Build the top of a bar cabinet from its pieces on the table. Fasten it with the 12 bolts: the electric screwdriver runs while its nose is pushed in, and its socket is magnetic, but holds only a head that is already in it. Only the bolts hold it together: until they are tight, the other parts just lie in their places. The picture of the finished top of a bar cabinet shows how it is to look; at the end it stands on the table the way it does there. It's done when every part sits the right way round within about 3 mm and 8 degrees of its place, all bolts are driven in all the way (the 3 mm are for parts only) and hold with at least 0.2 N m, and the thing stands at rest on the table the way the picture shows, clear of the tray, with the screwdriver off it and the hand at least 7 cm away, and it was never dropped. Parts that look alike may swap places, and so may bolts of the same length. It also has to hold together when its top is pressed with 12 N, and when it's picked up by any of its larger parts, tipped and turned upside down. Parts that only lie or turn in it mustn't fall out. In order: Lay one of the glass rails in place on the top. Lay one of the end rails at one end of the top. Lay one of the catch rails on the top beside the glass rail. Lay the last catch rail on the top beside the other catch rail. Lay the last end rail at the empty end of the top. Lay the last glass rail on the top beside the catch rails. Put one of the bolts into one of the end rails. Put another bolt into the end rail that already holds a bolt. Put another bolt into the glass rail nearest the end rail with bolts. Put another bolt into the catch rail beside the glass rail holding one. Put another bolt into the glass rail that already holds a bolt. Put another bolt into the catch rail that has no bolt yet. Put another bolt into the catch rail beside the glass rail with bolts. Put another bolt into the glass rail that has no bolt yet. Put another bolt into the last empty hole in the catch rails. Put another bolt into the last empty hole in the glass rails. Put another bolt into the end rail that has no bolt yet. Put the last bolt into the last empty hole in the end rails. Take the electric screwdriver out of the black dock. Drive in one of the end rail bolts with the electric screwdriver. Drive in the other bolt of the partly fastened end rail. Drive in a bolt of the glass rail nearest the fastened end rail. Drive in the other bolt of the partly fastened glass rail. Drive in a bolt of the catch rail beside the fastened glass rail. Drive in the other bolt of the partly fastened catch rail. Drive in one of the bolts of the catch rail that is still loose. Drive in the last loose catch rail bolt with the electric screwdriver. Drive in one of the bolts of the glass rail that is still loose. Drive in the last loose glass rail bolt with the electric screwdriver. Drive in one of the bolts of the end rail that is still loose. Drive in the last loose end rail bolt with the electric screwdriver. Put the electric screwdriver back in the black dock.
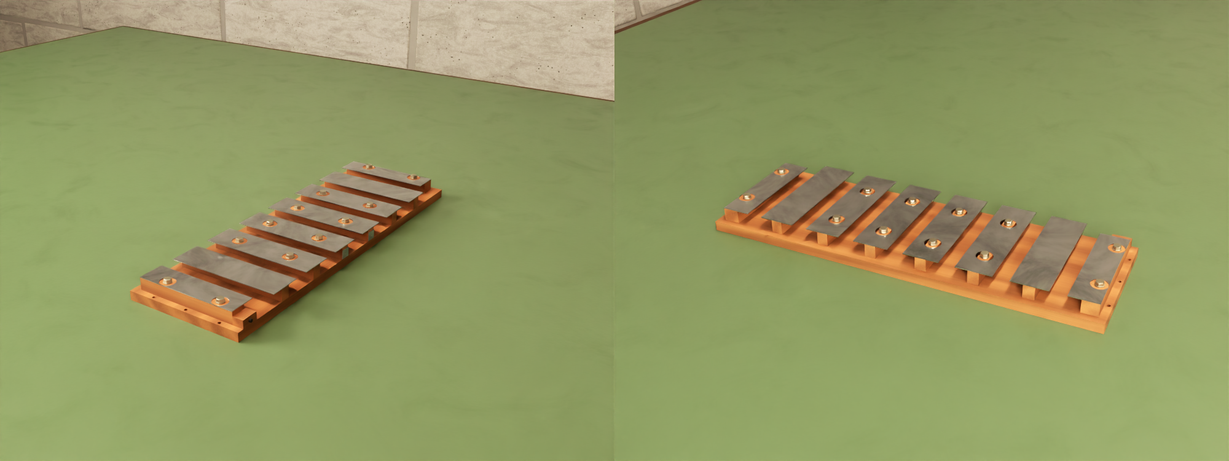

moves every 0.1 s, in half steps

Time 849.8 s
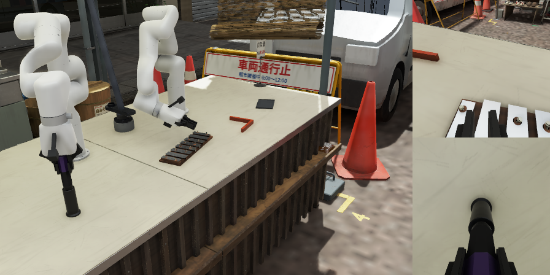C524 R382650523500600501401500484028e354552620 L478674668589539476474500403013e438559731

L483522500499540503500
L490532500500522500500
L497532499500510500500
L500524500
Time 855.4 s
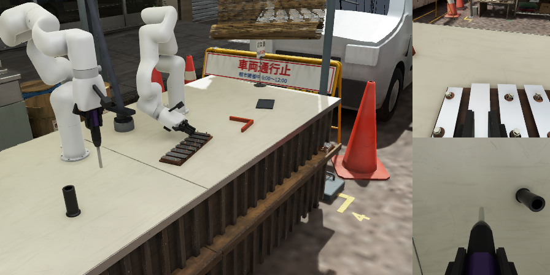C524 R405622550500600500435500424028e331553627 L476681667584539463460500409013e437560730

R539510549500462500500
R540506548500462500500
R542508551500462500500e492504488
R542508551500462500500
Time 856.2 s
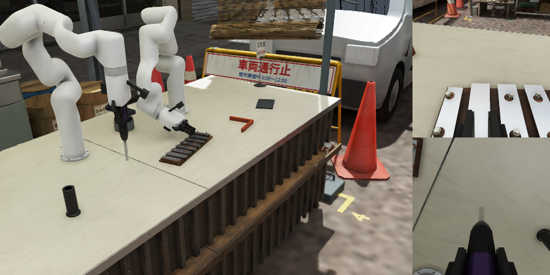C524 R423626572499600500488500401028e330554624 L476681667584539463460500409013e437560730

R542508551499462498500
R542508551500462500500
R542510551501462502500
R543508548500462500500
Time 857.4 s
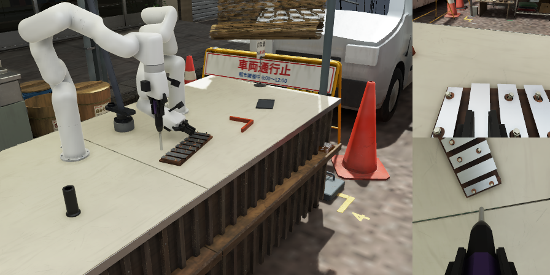C524 R450633605500600500568500427028e346551624 L476681667584539463460500409013e437560730

R534510539500470500500
R524518532500478500500
R513528515499488498500
R506534505
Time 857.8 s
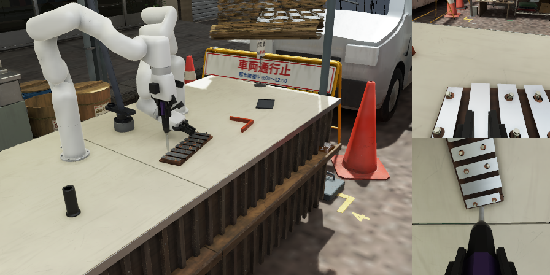C524 R455638610500600500578500437028e351551626 L476681667584539463460500409013e437560730

R502534503500498500500
R502524499
R501512497
R499504498
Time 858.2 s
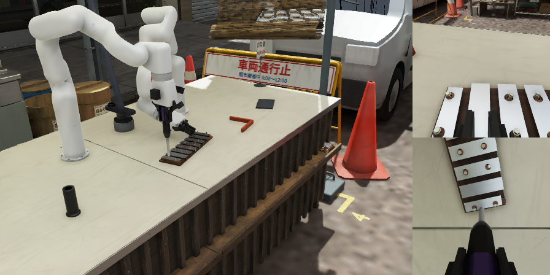C524 R455643610500600500578500438028e354551627 L476681667584539463460500409013e437560730

hold
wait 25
L500502500
L500508500
L500512500
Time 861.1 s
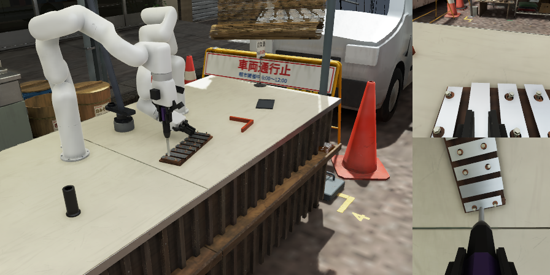C524 R455643610500600500578500437028e354551627 L476682667584539463460500409013e436560729

L500512500
L501512497
L499514498
hold
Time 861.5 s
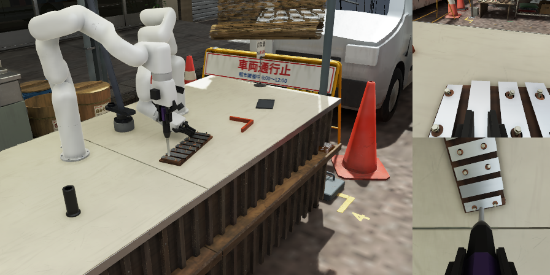C524 R455643610500600500578500437028e354551627 L476683667585538463460500408014e435561728

L500514500
hold
hold
hold
L500516500
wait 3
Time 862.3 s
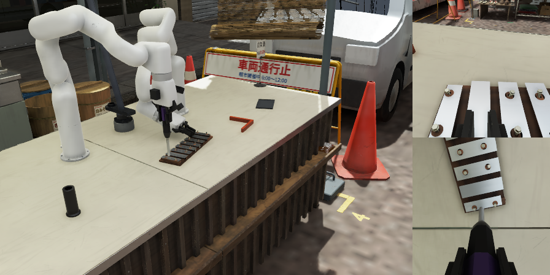C524 R455643610500600500578500437028e354551627 L476683667585537463460500408014e435561727

Le523504484
hold
L500514500
L500514500502502503497
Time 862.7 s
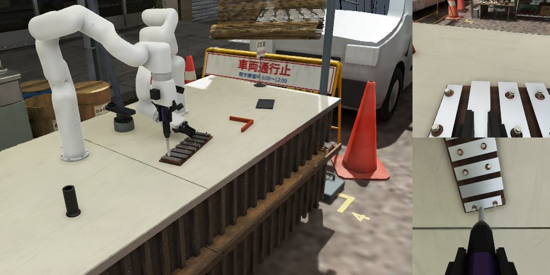C524 R455643610500600500578500437028e354551627 L476683667585537463460500408014e438561726

L500514500502500503509
L500516500
L500516500501502504500
hold
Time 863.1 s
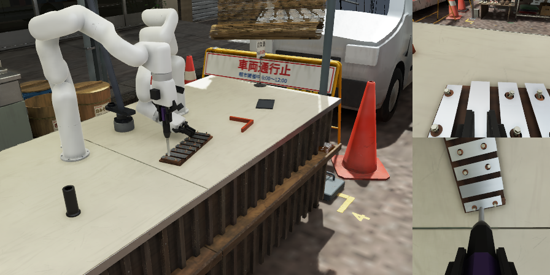C524 R455643610500600500578500437028e354551627 L476683667585537463460500408013e438561726

hold
hold
hold
hold
hold
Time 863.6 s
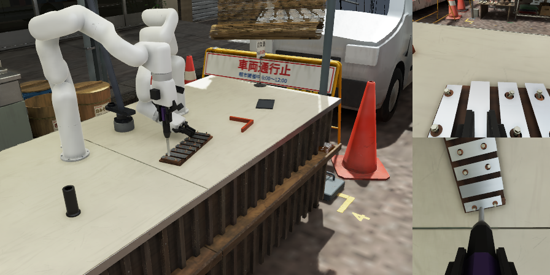C524 R455643610500600500578500437028e354551627 L476683667585538463460500408013e438561726

hold
hold
hold
hold
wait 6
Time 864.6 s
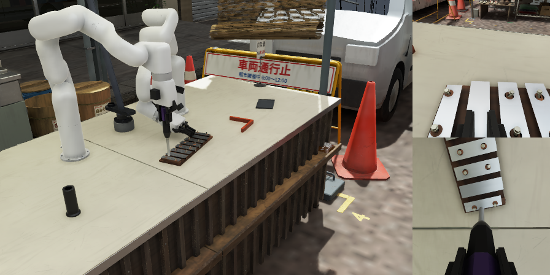C524 R455643610500600500578500437028e354551627 L476683667585538463460500408013e438561726

hold
hold
hold
hold
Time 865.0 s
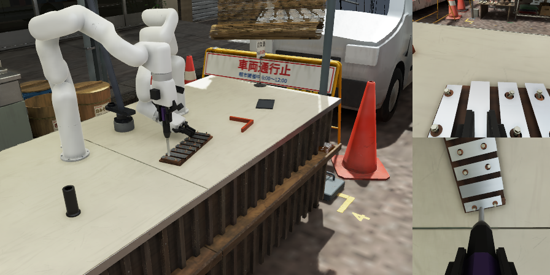C524 R455643610500600500578500437028e354551627 L476683667585538463460500408013e438561726

hold
hold
hold
hold
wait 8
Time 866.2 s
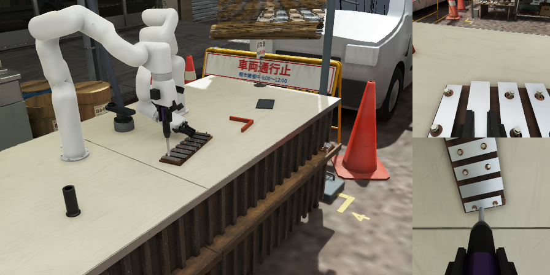C524 R455643610500600500578500437028e354551627 L476683667585538463460500408013e438561726

hold
hold
hold
hold
hold
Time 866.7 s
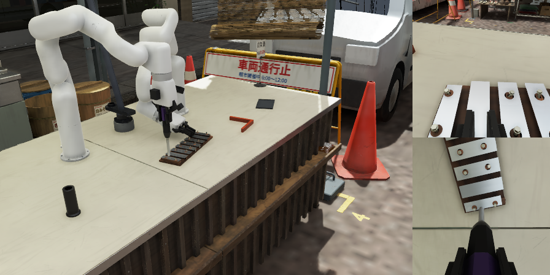C524 R455643610500600500578500437028e354551627 L476683667585538463460500408013e438561726

hold
hold
hold
hold
hold
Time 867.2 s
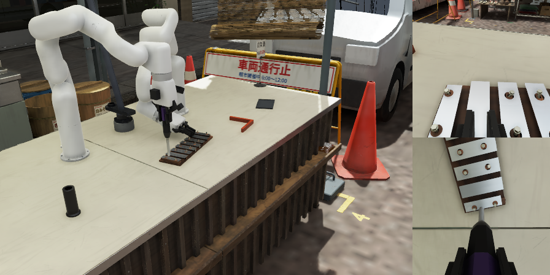C524 R455643610500600500578500437028e354551627 L476683667585537463460500408013e438561726

hold
hold
hold
hold
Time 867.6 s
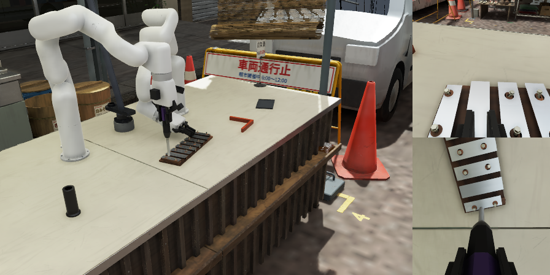C524 R455643610500600500578500437028e354551627 L476683667585537463460500408013e438561726

hold
hold
hold
hold
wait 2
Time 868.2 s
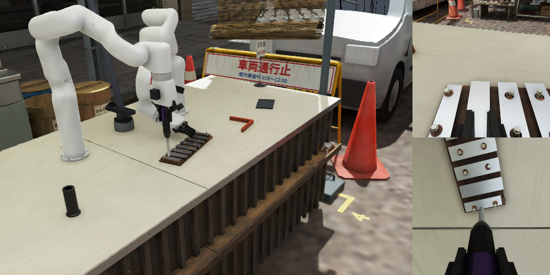C524 R455643610500600500578500437028e354551627 L476683667585537463460500408013e438561726

hold
hold
hold
hold
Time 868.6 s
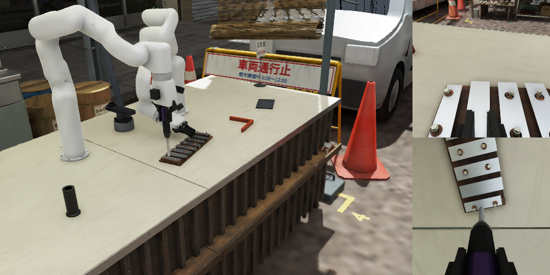C524 R455643610500600500578500437028e354551627 L476683667585537463460500408013e438561726

hold
hold
hold
hold
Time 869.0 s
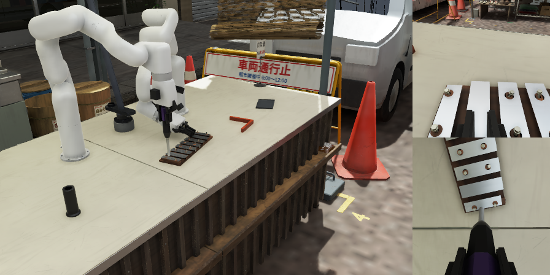C524 R455643610500600500578500437028e354551627 L476683667585537463460500408013e438561726

hold
hold
hold
hold
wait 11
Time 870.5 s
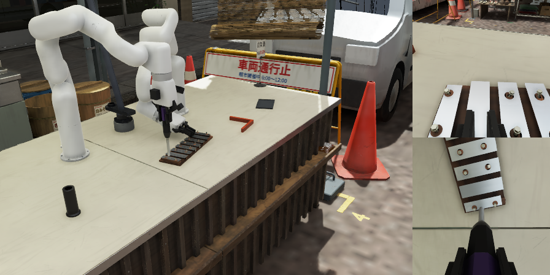C524 R455643610500600500578500437028e354551627 L476683667585537463460500408013e438561726

hold
hold
hold
hold
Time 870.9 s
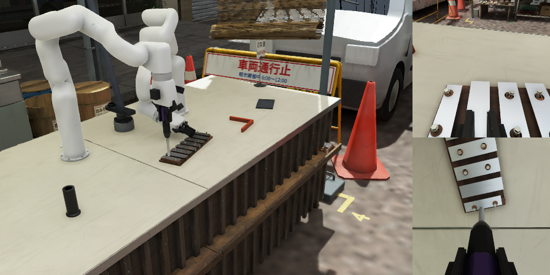C524 R455643610500600500578500437028e354551627 L476683667585537463460500408013e438561726

hold
hold
hold
hold
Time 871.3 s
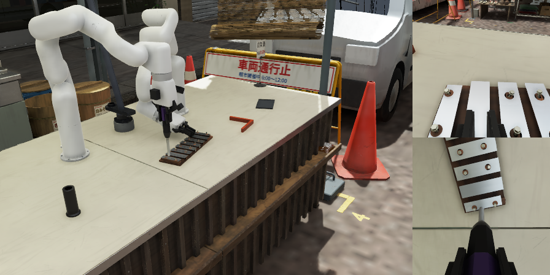C524 R455643610500600500578500437028e354551627 L476683667585537463460500408013e438561726

hold
hold
hold
hold
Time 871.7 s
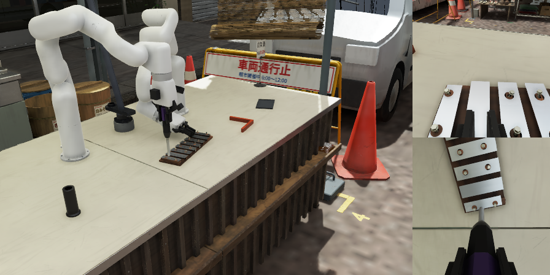C524 R455643610500600500578500437028e354551627 L476683667585537463460500408013e438561726

hold
hold
hold
hold
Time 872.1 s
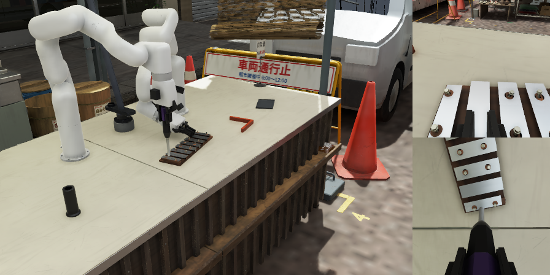C524 R455643610500600500578500437028e354551627 L476683667585537463460500408013e438561726

hold
hold
hold
hold
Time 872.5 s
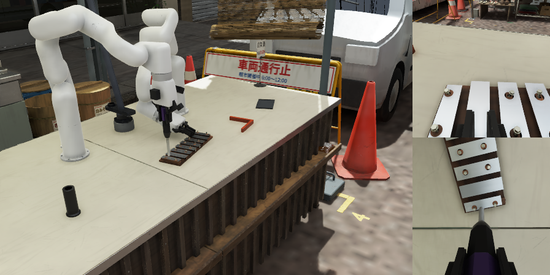C524 R455643610500600500578500437028e354551627 L476683667585537463460500408013e438561726

hold
hold
hold
hold
hold
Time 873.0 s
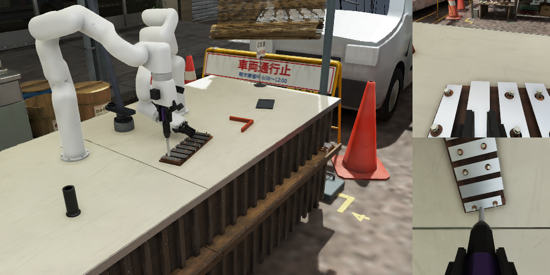C524 R455643610500600500578500437028e354551627 L476683667585537463460500408013e438561726

hold
hold
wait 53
R500500500
R501508502
